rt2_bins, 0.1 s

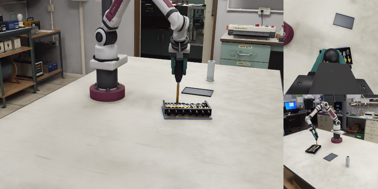R 357 -39 169, -8 46 -88, 98 17 0, 36. Camera 661 -1350 532, -32 89 -33, 94 34 1

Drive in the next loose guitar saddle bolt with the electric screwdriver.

0 128 128 128 128 128 128 254
